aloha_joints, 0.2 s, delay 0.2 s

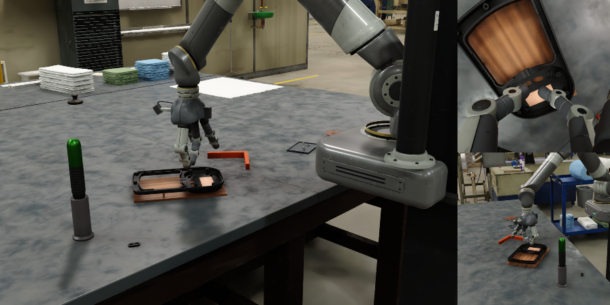R joints -31 38 -21 102 6 52 50, 592 150 81, -1 2 -100, 44 -90 -2, 13, tips 0 -19 176, 30 124 158, 0 17 178, -30 124 158. Torso joints 705. Base. Camera -512 1049 542, 69 -66 -30, -69 -72 -1
[-0.546, 0.655, -0.365, 1.778, 0.111, 0.901, 0.874, 0.09, 0.000, -0.019, 0.176, 0.030, 0.124, 0.158, 0.000, 0.017, 0.178, -0.030, 0.124, 0.158, 0.705, 0.000, 0.000, 0.000]

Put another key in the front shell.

[-0.750, 0.612, -0.417, 1.842, 0.141, 0.888, 1.185, 0.09, 0.000, -0.020, 0.176, 0.030, 0.126, 0.156, 0.000, 0.017, 0.178, -0.030, 0.126, 0.156, 0.705, 0.000, 0.000, 0.000]
